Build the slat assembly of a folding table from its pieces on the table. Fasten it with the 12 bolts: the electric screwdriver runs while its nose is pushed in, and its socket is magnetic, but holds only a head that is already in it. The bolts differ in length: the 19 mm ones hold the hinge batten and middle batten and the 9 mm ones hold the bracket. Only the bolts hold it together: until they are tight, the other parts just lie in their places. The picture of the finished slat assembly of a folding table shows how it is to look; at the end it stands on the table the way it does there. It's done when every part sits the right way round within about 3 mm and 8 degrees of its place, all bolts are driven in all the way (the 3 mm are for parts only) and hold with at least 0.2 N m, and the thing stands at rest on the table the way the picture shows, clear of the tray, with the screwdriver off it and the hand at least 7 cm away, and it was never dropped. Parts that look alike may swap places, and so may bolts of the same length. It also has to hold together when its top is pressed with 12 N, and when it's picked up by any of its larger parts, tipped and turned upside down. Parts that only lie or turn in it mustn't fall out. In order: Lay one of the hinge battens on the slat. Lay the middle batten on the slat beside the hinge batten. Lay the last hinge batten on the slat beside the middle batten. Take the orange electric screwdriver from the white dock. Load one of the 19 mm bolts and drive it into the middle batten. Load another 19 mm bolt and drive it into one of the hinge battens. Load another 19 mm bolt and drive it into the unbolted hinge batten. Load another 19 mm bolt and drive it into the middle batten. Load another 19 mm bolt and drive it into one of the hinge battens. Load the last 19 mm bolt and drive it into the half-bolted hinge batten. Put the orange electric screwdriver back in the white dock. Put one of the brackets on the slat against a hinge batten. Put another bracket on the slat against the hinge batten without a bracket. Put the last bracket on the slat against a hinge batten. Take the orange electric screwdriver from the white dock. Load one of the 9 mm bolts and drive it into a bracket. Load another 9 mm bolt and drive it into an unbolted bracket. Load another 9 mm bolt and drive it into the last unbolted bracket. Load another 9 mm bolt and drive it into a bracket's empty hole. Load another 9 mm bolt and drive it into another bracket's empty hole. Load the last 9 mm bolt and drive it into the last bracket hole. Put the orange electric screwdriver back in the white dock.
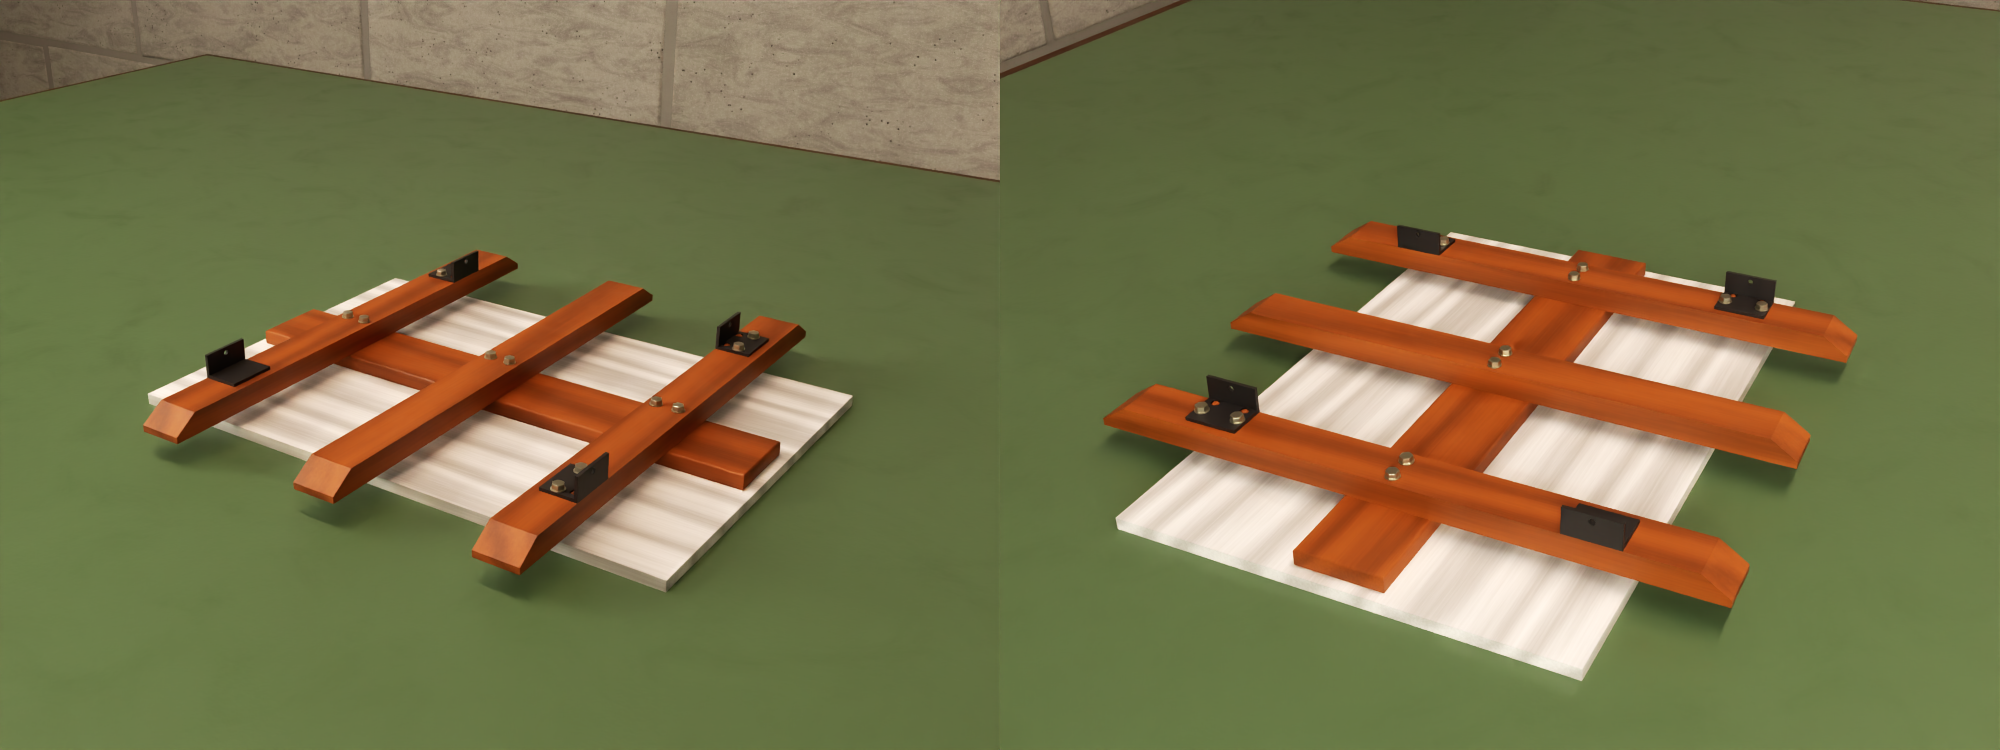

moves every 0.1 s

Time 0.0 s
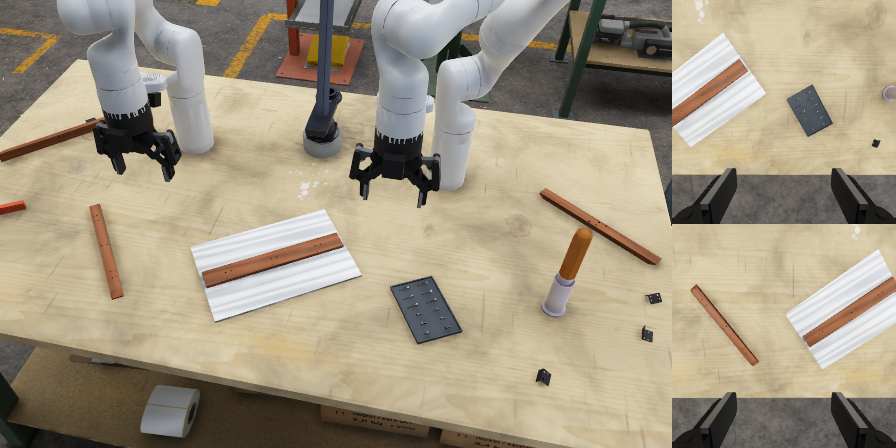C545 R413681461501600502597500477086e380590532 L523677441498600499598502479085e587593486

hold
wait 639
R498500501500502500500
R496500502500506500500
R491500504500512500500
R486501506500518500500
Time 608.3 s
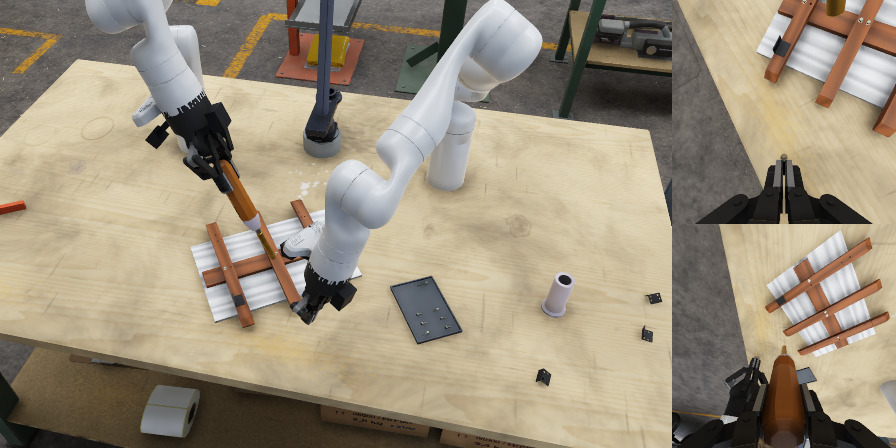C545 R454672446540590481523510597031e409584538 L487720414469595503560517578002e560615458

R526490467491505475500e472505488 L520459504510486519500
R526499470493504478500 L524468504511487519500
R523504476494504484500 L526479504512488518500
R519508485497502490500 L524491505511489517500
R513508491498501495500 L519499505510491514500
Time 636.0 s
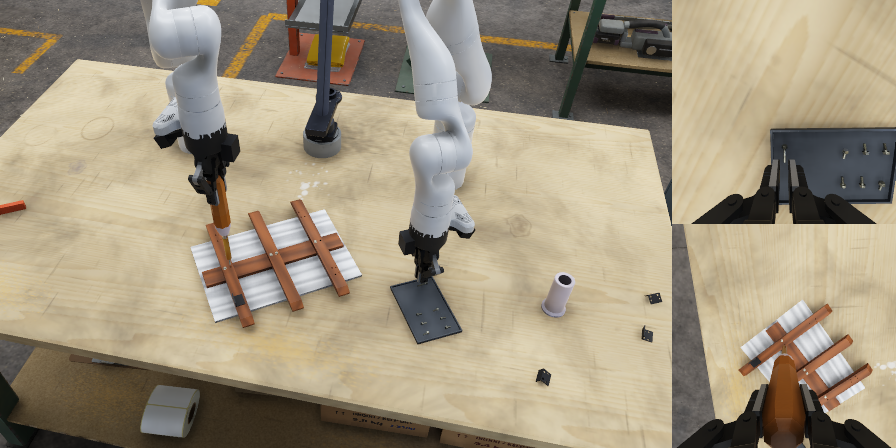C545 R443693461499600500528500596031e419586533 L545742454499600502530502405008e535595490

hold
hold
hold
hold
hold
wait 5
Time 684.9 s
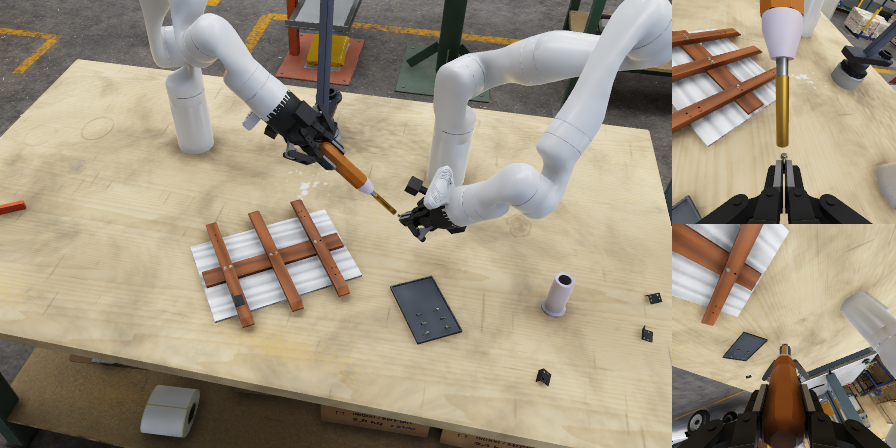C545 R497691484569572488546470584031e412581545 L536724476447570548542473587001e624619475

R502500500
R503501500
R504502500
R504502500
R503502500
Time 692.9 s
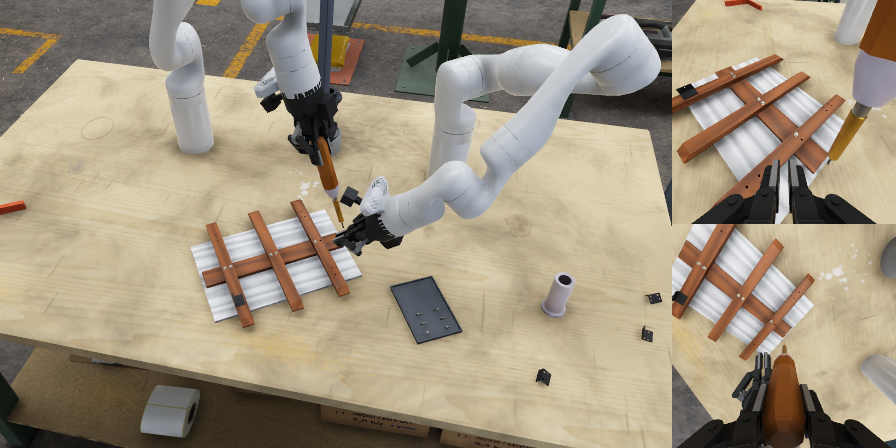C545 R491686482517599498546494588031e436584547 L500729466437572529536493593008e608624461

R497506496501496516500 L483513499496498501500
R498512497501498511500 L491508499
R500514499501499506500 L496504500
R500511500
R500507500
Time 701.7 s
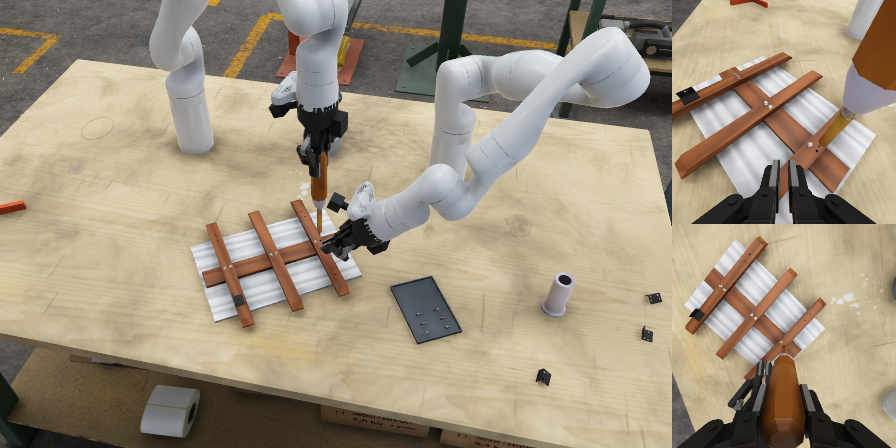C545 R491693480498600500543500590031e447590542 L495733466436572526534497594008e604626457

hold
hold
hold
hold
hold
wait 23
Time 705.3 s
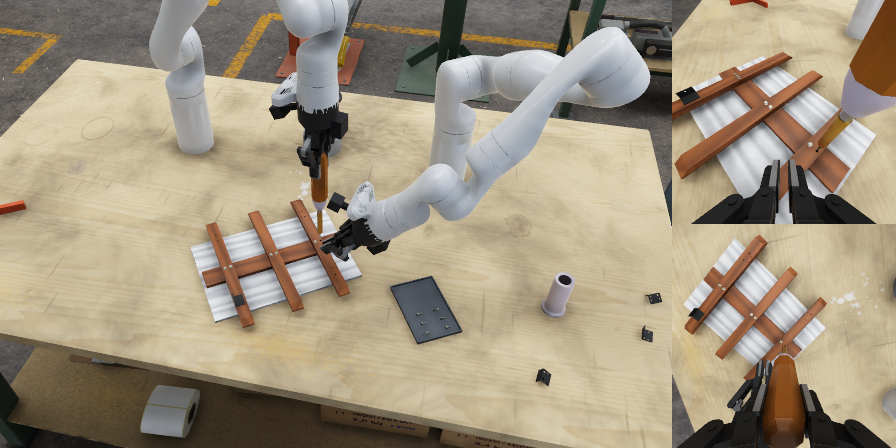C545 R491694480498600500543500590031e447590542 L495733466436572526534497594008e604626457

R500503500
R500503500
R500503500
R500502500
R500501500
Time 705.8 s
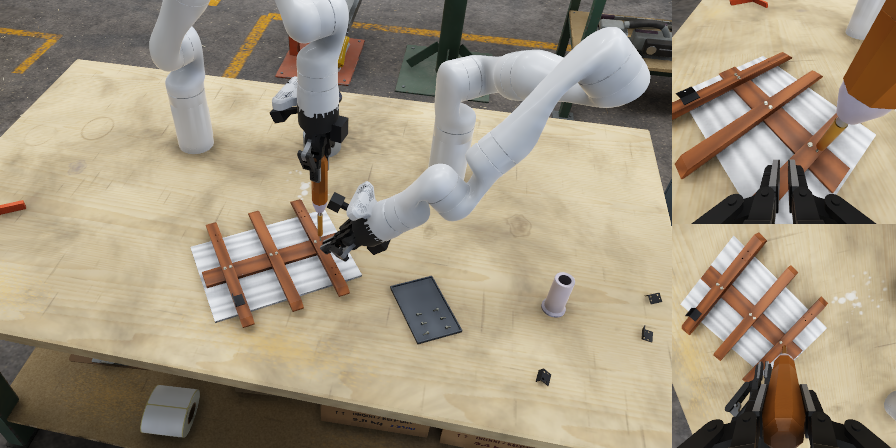C545 R491696480498600500543500590031e447591542 L495733466436572526534497594008e604626457

hold
R500500500
hold
hold
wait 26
R500500500 L500502500
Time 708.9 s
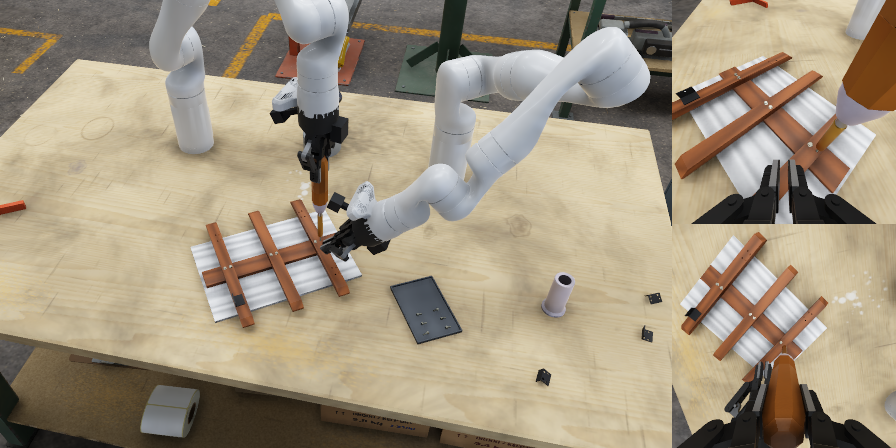C545 R491696480498600500543500590031e448591541 L495733466436572526534497594008e604626457

R500501500 L500504500
R500504500 L500509500
R500505500 L500512500
R500506500 L500513500
R500505501 L500511500
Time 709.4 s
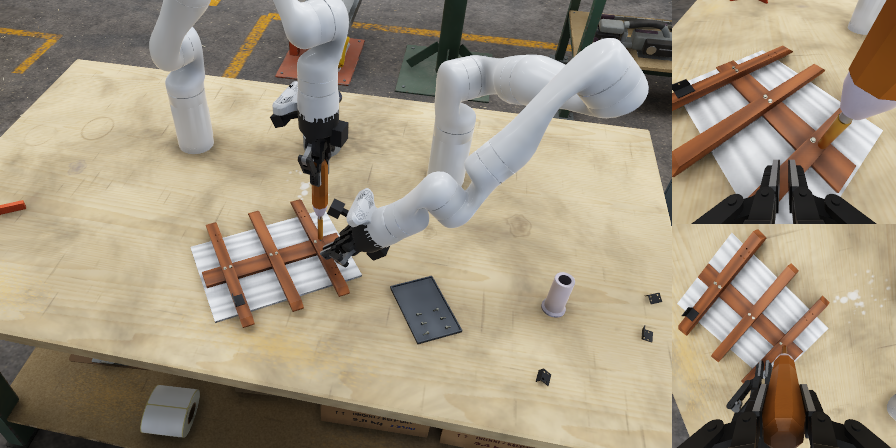C545 R491698480498600500543500590031e448591541 L495738466436572526534497594008e604630455

R499506501 L500508500
R499508501 L500505500
hold
R499506501 L500502500
L500502500500500500500
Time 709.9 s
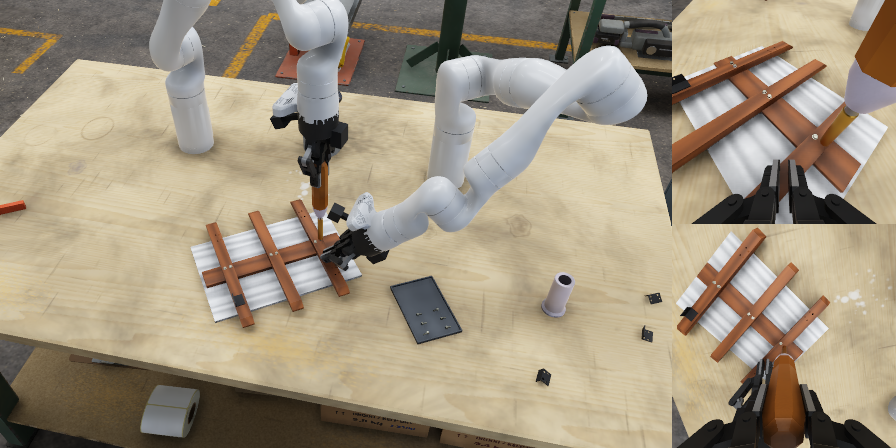C545 R491699480498600500543500590031e448591541 L495740466436572526534497594008e604632454

R499506501
hold
hold
hold
R499506501
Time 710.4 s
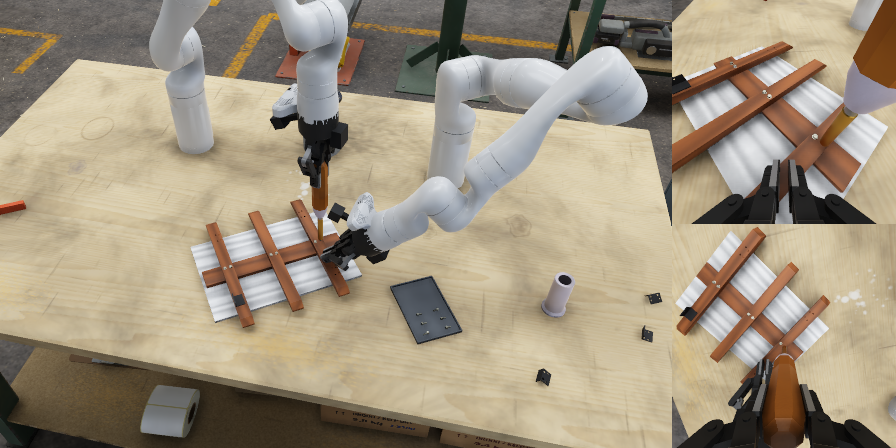C545 R491699480498600500543500590031e448591541 L495740466436572526534497594008e604632454

hold
hold
hold
hold
hold
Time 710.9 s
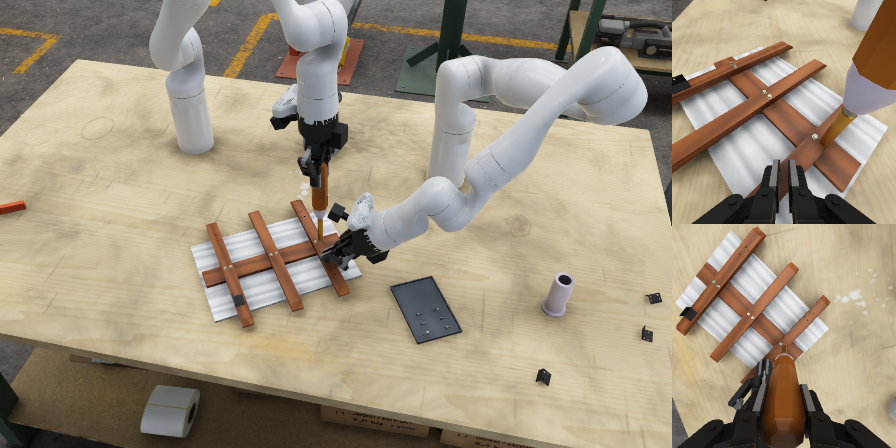C545 R491699480499600500543501590031e448591541 L495740466436572526534497594008e604632454

R499506501
hold
hold
hold
R500506501
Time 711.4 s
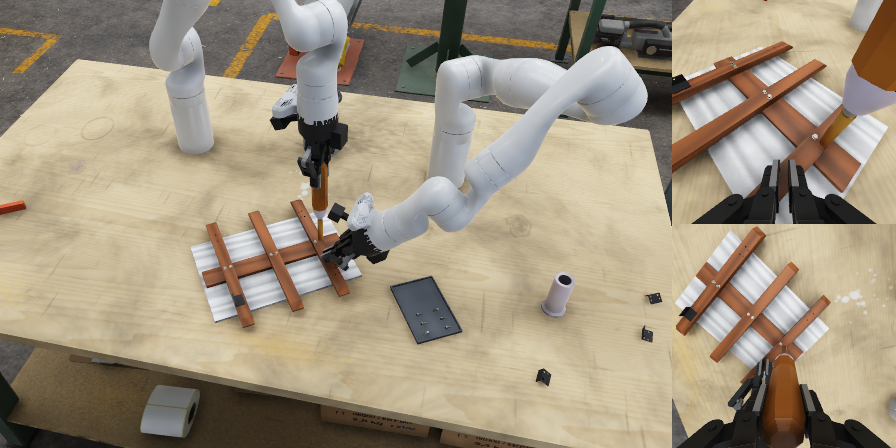C545 R491700480499600500543501590031e448591541 L495740466436572526534497594008e604632454

hold
hold
hold
hold
R499506501
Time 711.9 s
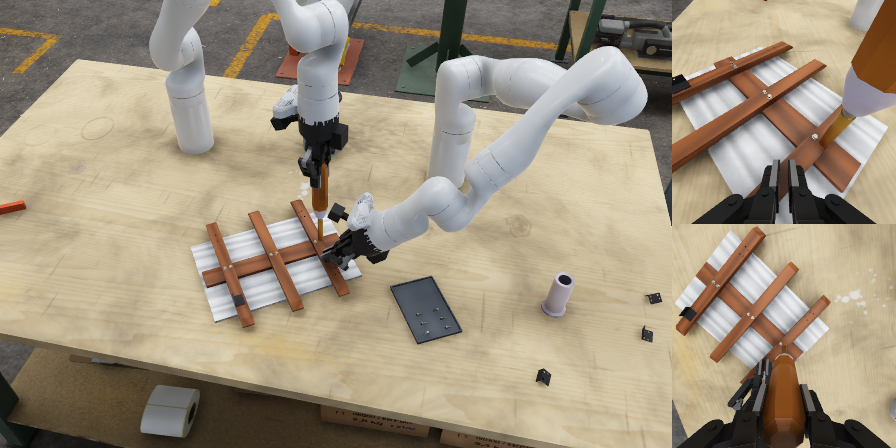C545 R491700480498600500543501590031e448591541 L495740466436572526534497594008e604632454

hold
hold
hold
hold
hold
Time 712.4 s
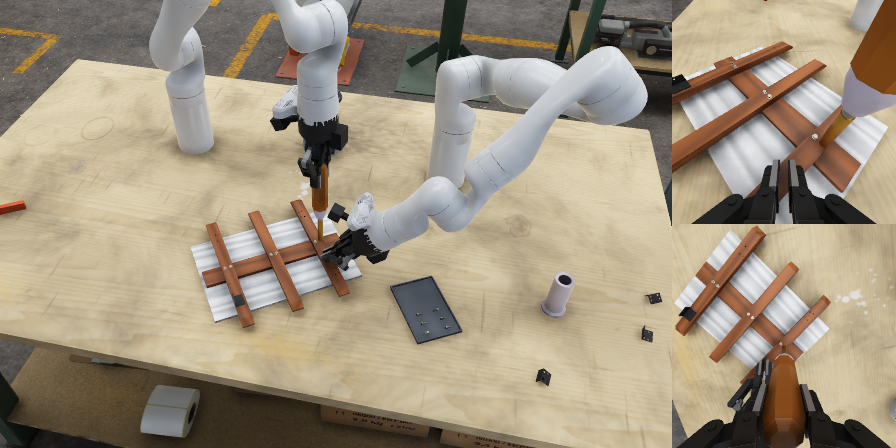C545 R491700480498600500543501590031e448591541 L495740466436572526534497594008e604632454

R499506501
hold
hold
hold
hold
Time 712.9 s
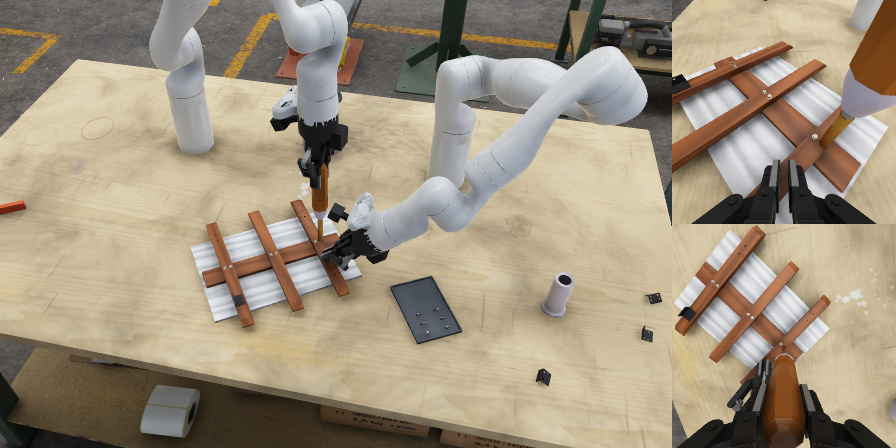C545 R491700480499600500543501590031e448591541 L495740466436572526534497594008e604632454

R499506501
hold
hold
hold
hold
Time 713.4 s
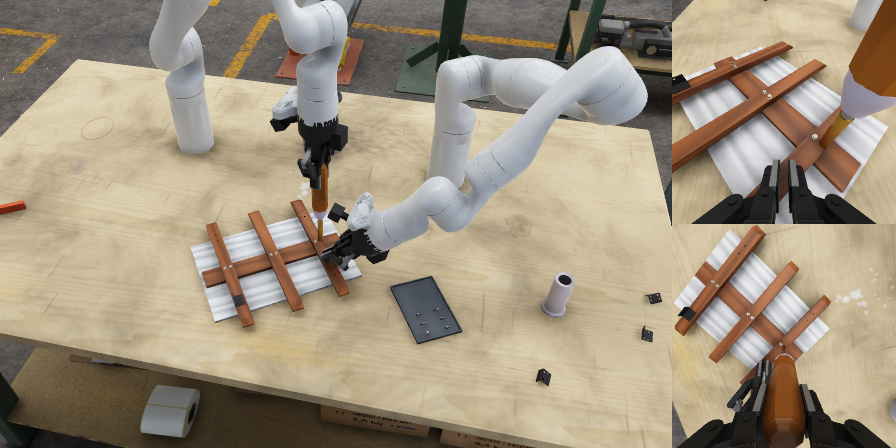C545 R491700480499600500543501590031e448591541 L495740466436572526534497594008e604632454

hold
hold
hold
hold
hold
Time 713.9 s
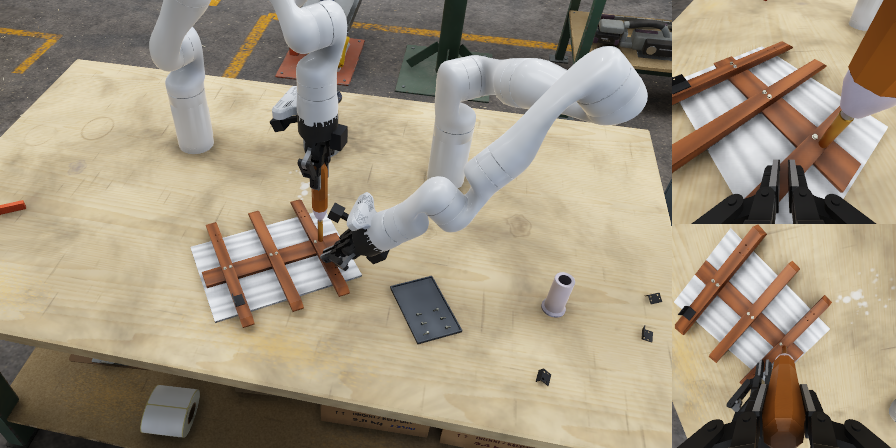C545 R491700480499600500542501591031e448591541 L495740466436572526534497594008e604632454

hold
hold
hold
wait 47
R500504501
R500502501
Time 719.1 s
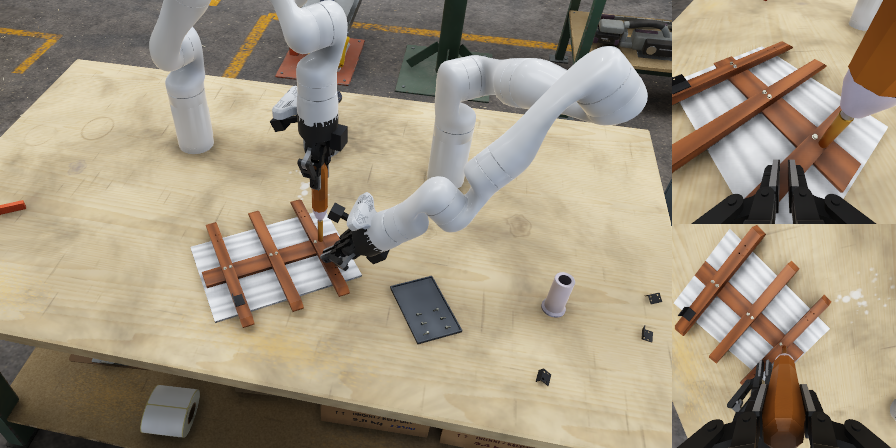C545 R491701480499600500543501590031e448591541 L495740466436572526534497594008e604632454

R500497500
R500492501
R504484504499499499500
R509475510498497496500
R519474517496494493500 L500501500
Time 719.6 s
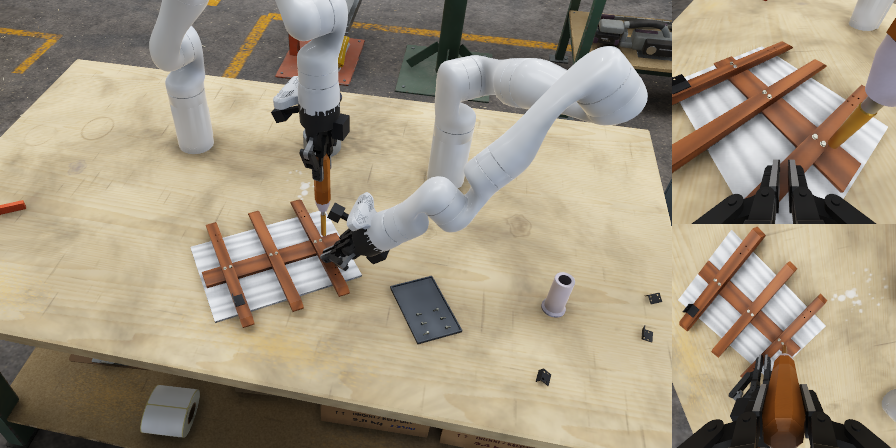C545 R493694482501600498541501591031e446589544 L495740466436572526534497594008e604632454

R525477524495493491500 L500498500
R533477525493491489500 L500492497501498499500
R538480521492490488500 L500484492503496499500
R542484511491490488500 L500480483506491497500
R543485499490490488500 L500479475509486496500
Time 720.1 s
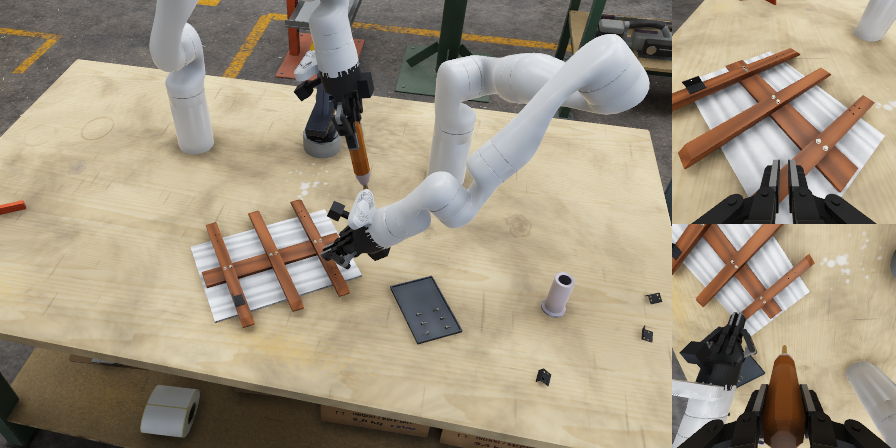C545 R511684493522597487527507596031e438583555 L495734462436573524527492596008e604627457

R538489484490490488500 L500478468511482495500
R531495471489490488500 L502480464513479494500
R518501461489491488500 L503480463514478494500
R507503459490492489500e486503473 L504480467514479495500
R498504458490493490500e477503467 L506479468513480496500
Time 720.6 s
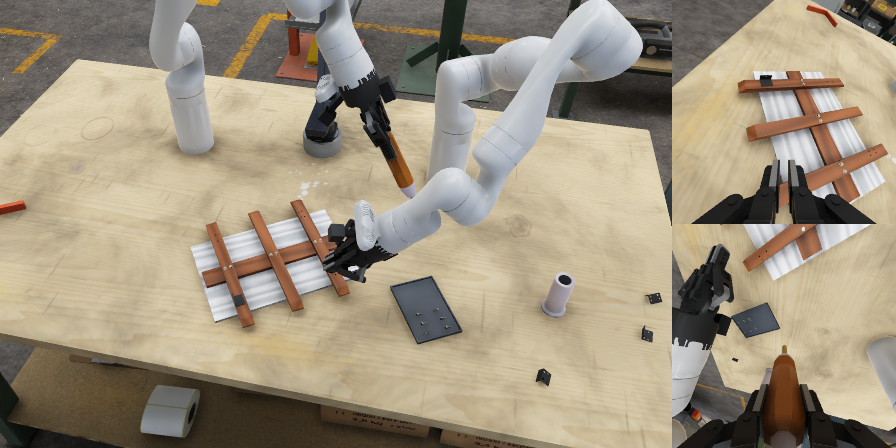C545 R525683478544586475512522597031e436584548 L496723443435574517488468594008e599616463

R493505461490494491500e473505465 L507479469512480496500
R489505466492495492500 L509478468513479496500
R490502474494496494500 L511475469514478497500
R492501483496498497500 L514473470514478497500
R496501492 L515471471514478497500
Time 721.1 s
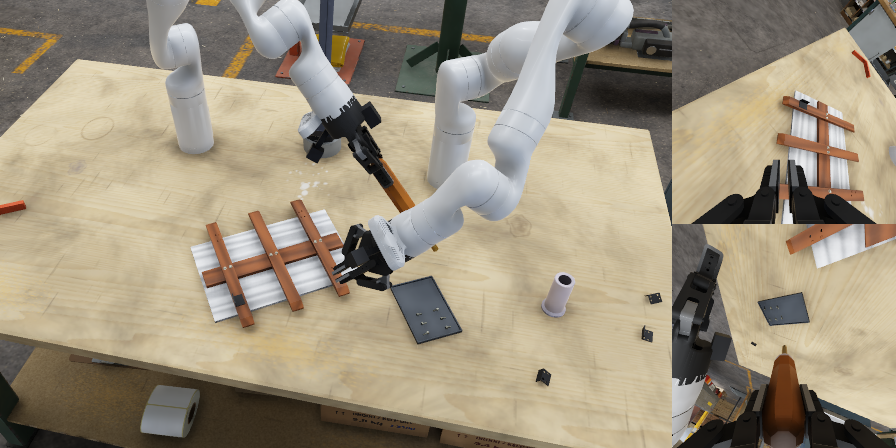C545 R521685463556577469506533594031e425587534 L502711426435575510451449571008e594607470

R498500497499500499500 L516470474515477497540
L519469476515477498540
L521469480514477498540
L525470484514477499528
L525469490514477500500
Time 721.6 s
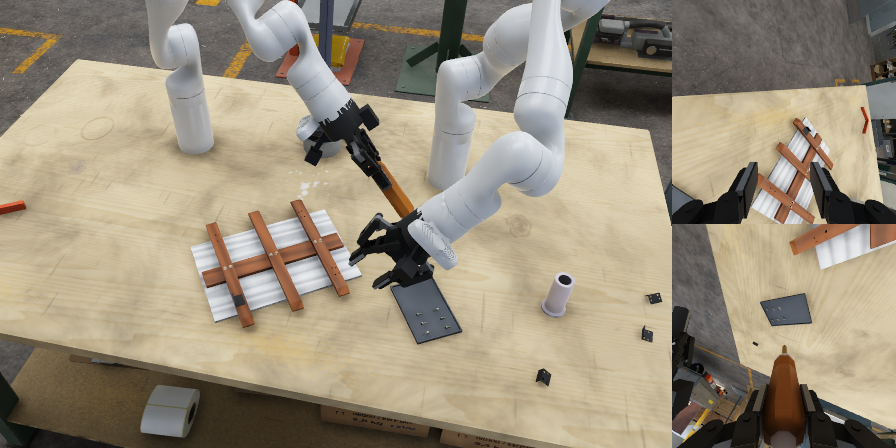C545 R521686462556577469506533594031e425587534 L512696415435576503428438533051e590598479

R500498500499500499500 L528470496515477500500
L528470503515477500500
L530473510515477500500
L527477517514477501500
L525482525514477502500
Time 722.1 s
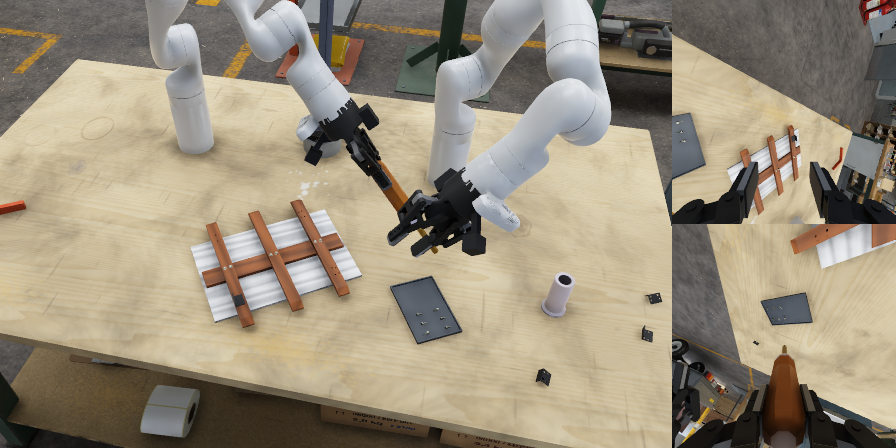C545 R521685462557576469507534594031e424587534 L530679417436576495427436477050e589588495

L522486531515478502500
L519492535515478502500
L515497539515478503500
R500499500 L511502541514477504500
L508505541514477504500
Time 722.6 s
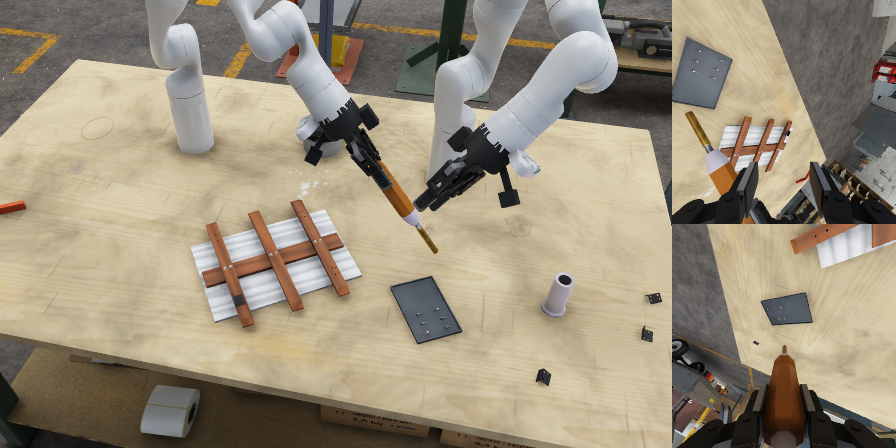C545 R521685462557576469507534594031e424587534 L540676437435575487450445433050e582579518

L504508541515478504500
L503510540515478504500
L500512538513479505500
L497513533511482504500
L494513523509487503500
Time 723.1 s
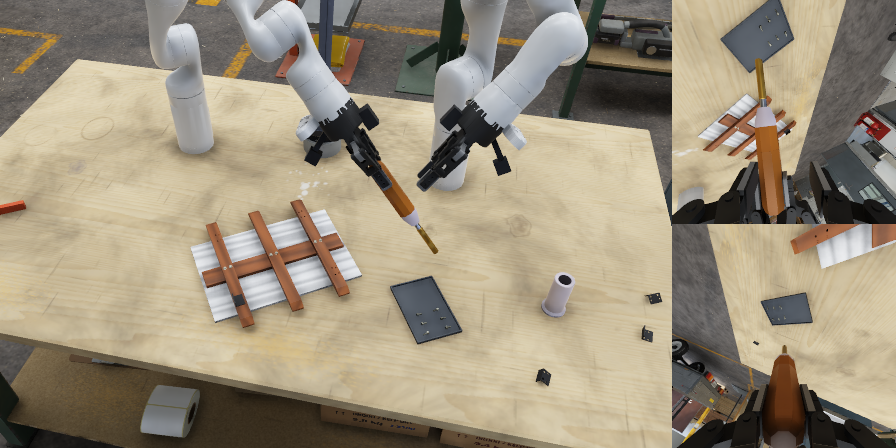C545 R521685462557576469507534594031e424587534 L541681457435574480484461409050e572576537

L493512514506492502500
L494509505503496501500
L495506501
hold
hold
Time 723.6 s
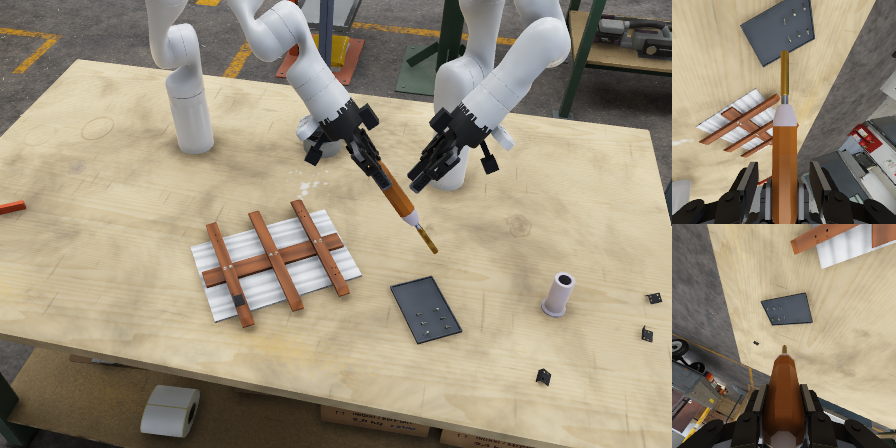C545 R521685462557576468507534594031e424587534 L538686462436573478495468405050e571576538

hold
hold
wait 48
L498502499
L496504498
L494506498
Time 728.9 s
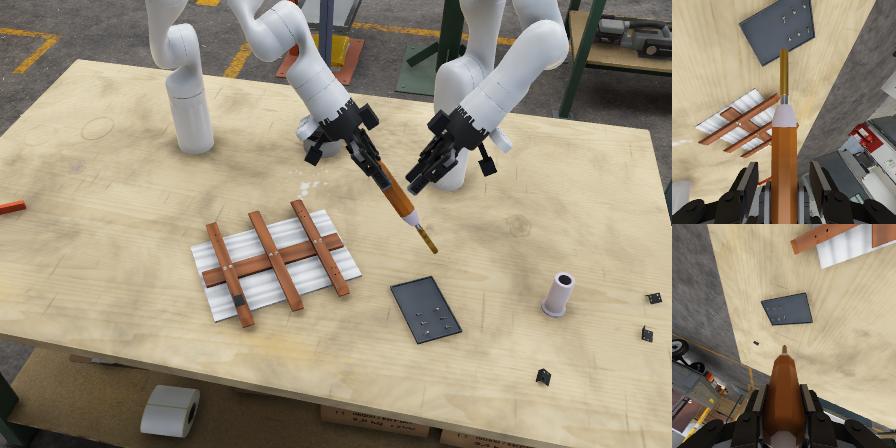C545 R521685462557576468507534594031e424587534 L536687461436574479495468405050e571576537

L493508497
L490511497500500501500
L489511497
L491510497500500500500
L493508497
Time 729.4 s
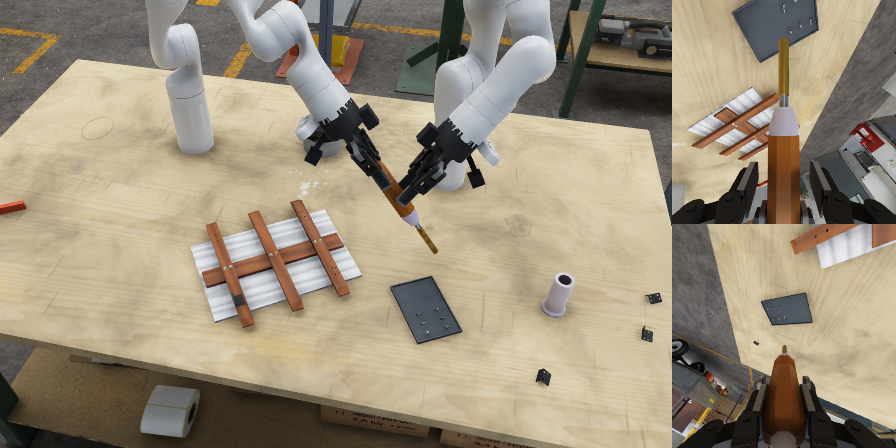C545 R521685462557576468507534594031e424587534 L532693460435573479495468405050e575577531

L495506499
L496504499500500500500
hold
L499501499
hold
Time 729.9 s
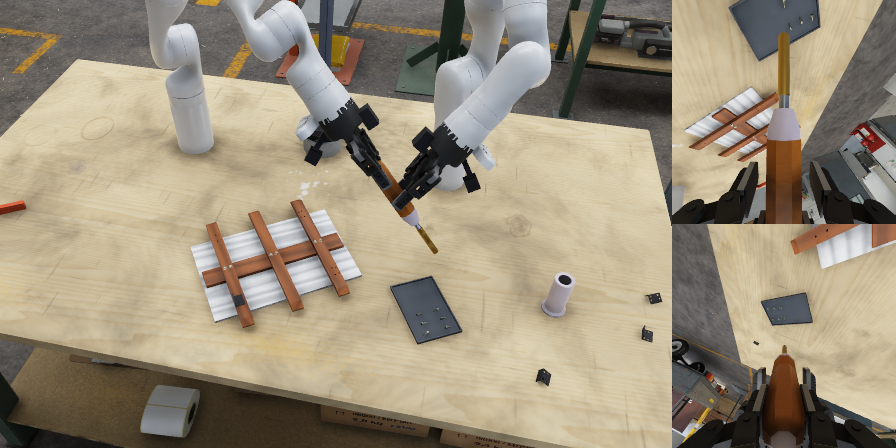C545 R521685462557576468507534594031e424587534 L530694459435573479495468405050e576577529

L500500500500500500460
L500500500500500500460
L500500500500500500460
L500500500500500500469
R500499500
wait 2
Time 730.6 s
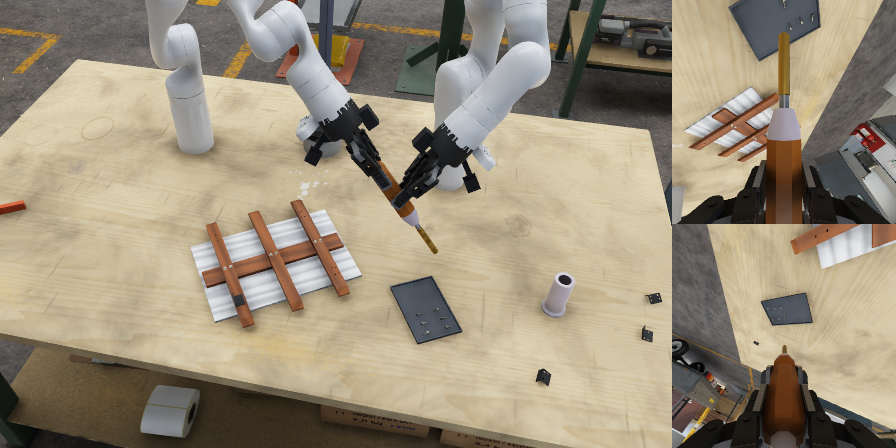C545 R521685462557576468507534594031e424587534 L530695459435573479494468405030e576577529

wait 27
R500500500500500500520
hold
hold
hold
R499501501
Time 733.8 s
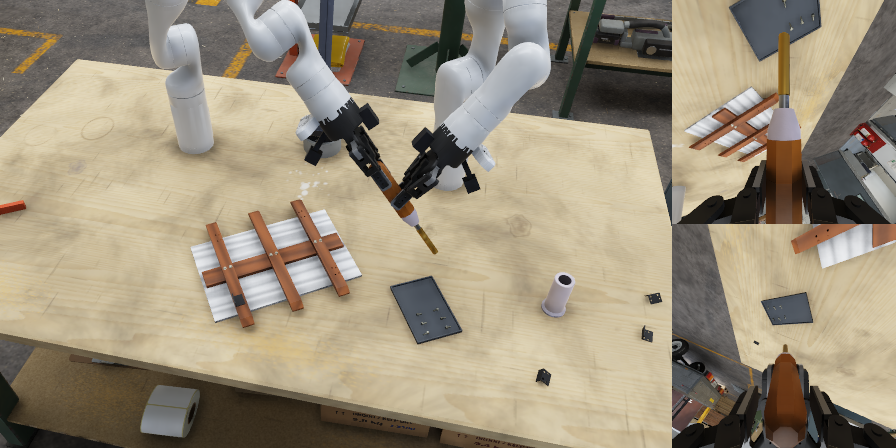C545 R521685462557576468507534594051e424587534 L530695459435573479494468405030e576577529

R498499501
R496494502
R491488504
R486482507
R481476510e481490520
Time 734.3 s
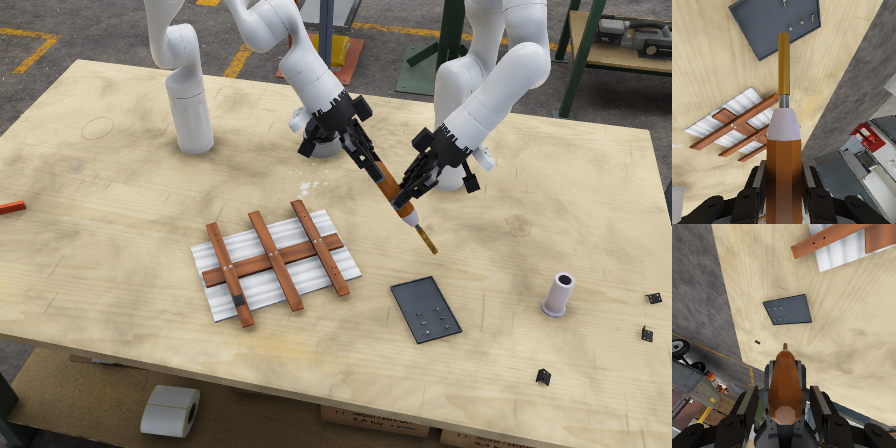C545 R517681464557576468507534594051e421584538 L530695459435573479494468405030e576577529

R479472512
R478473511
R481477510 L501498500
R487484507 L503496501
R493490504 L509493500500498501500
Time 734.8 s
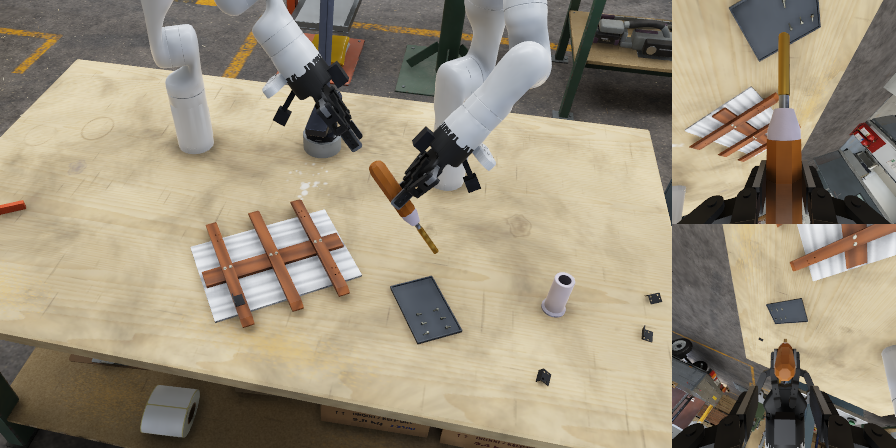C545 R507668469557576468507534594051e412580551 L530694459435573479494468405030e575577529

R497496502 L518489499500495503500
L529484498500492505500
L539482495500489508500
L546483491501487510500
L550486488501486511500
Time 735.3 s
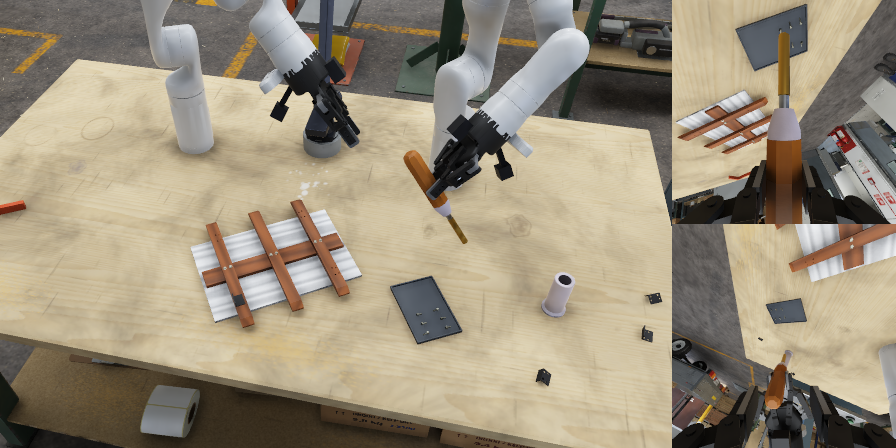C545 R506667470557576468507534594051e412579552 L547686458432566468514469406030e575577533

L551488487501486511500
L552489486501486512500
L552491487501487512500e535507483
L552493486501487513500
L551494486500487514500
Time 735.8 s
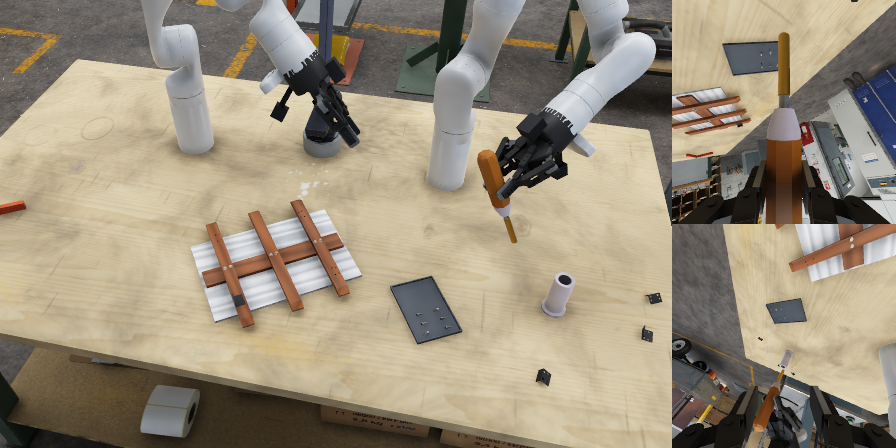C545 R506667470557576468507534594051e412579551 L574682451429552452543477413030e590580525

L552496485500487514500
L551499485501488514500
L550505485501488515500
L547511487500489515500
L541518489500490513500
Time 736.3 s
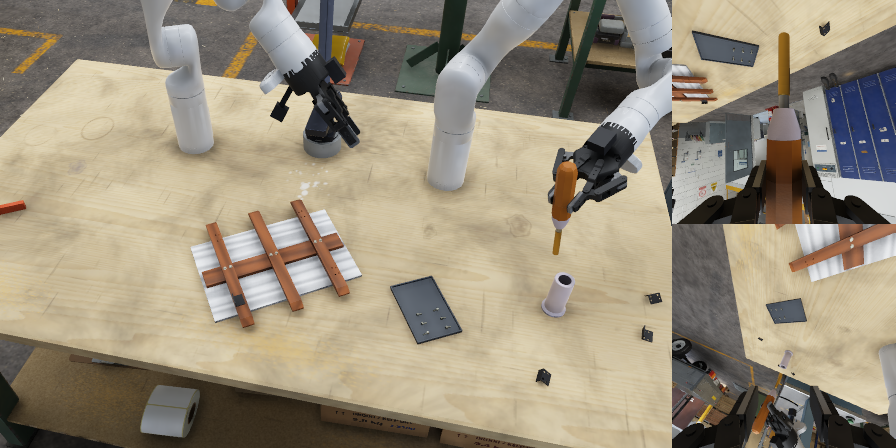C545 R506667470557576468507534594051e412579551 L601683444430534437565494425030e615590515

L531521491500492511500
L519521494500494508500
L511517497
L504511499500499501500
L501506500
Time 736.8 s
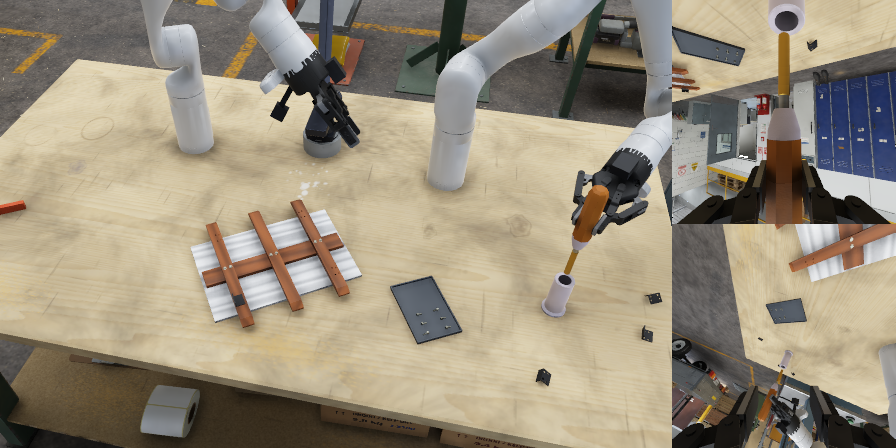C545 R506667470557576468507534594051e412579551 L611693441433526431572502431030e630601510

hold
hold
hold
hold
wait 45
L501500500499500501500
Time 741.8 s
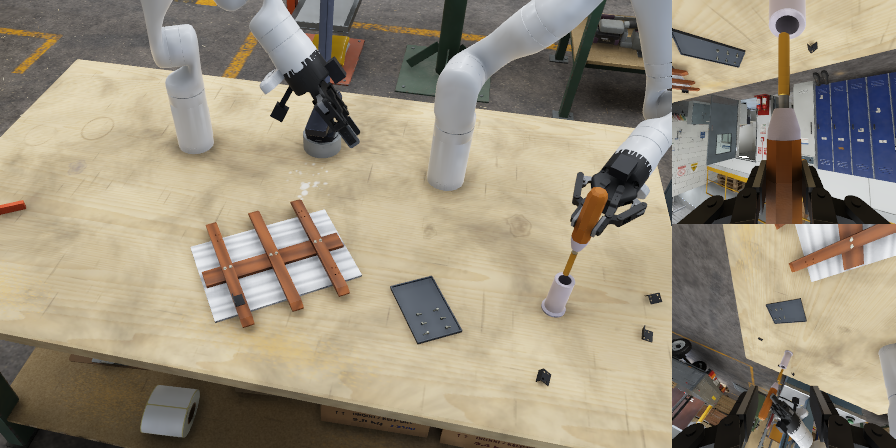C545 R506667470557576469507534594051e412579551 L611694441433526431572502431030e630601510

L501502499
L501504499
L501506499500500501500e508506501
L501509499
L502513499
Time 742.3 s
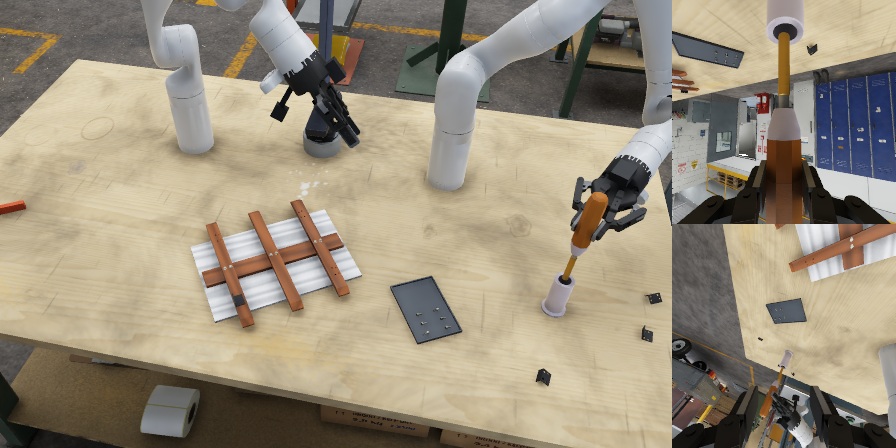C545 R506667470557576468507534594051e412579551 L611697440432525431572503431030e634604510

L500517499
L500521500
L500525500
L501527501
L500526501
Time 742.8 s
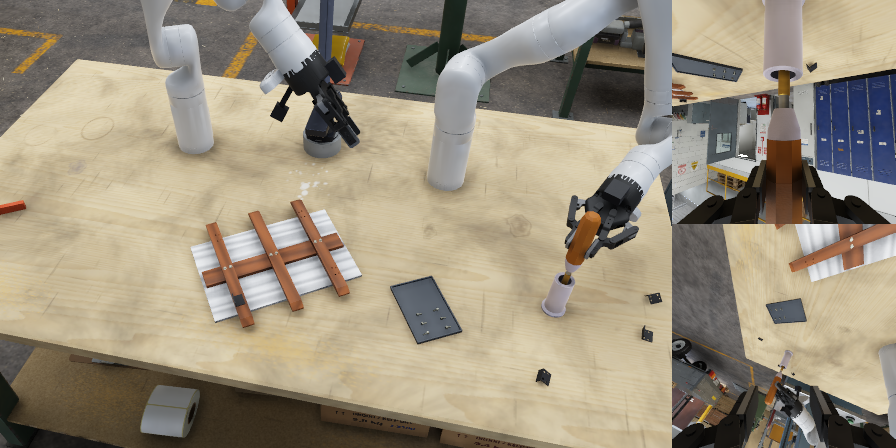C545 R506667470557576468507534594051e412579551 L612708440432525431572503431030e641613506

L499523500
L500517500
L500512500
L500507500
L500503500
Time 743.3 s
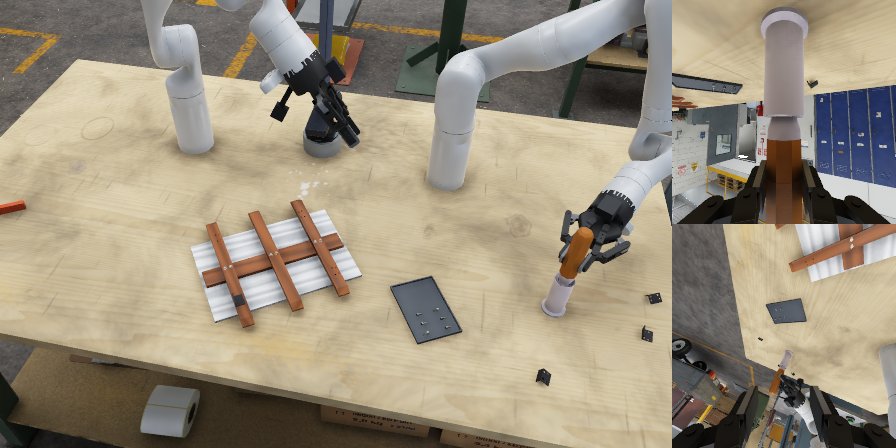C545 R506667470557576468507534594051e412579551 L611718440432525431572503431030e646621504

L500500500
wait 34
L500500500499500500524
hold
hold
hold
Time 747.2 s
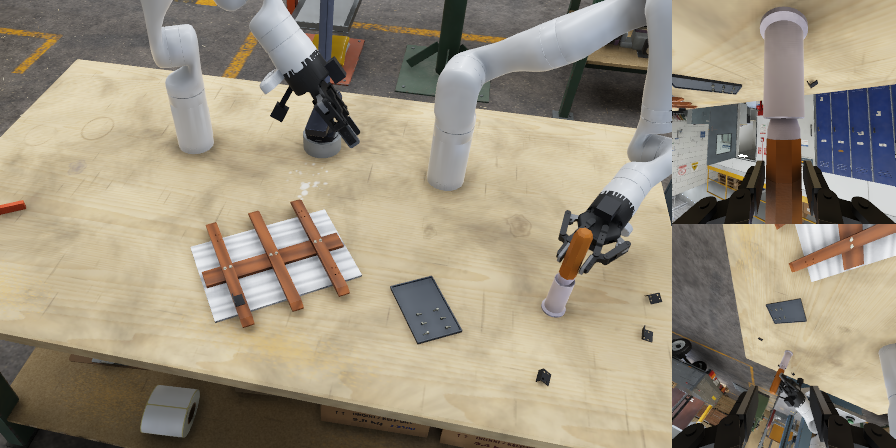C545 R506667470557576468507534594051e412579551 L611718440432524431572502431049e647621504

hold
hold
hold
L502500501
L504499504
L510497510
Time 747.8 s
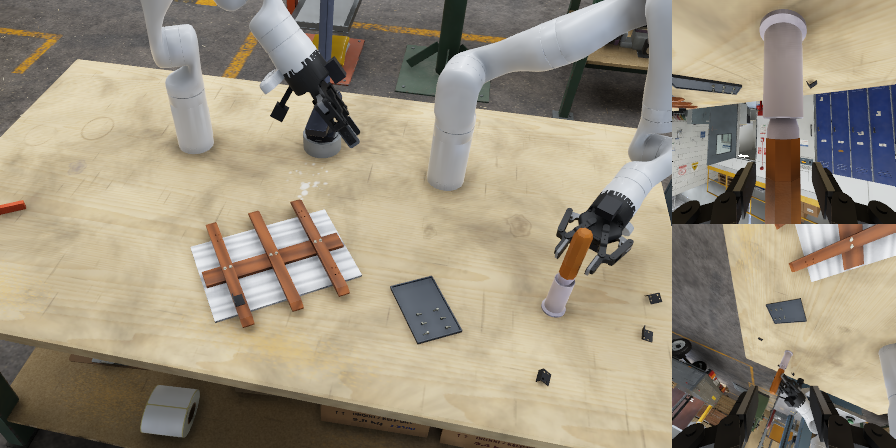C545 R506667470557576468507534594051e412579551 L612718441432524431572502431055e647621504

L516494517
L523493522502500499500
L527493523505500498500
L530496515510499495500
L529501505515498492460
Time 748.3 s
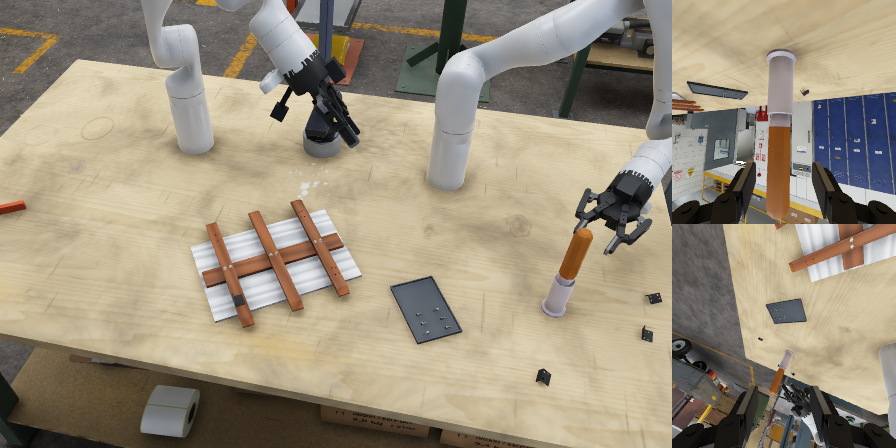C545 R506667470557576468507534594051e412579551 L625715451434532432573505432055e645616510

L526505493519498489460
R500500500 L525509485522498487460
L522511480523497486469e458479467
L520513478523496486500
L518513476522495486500e455491458
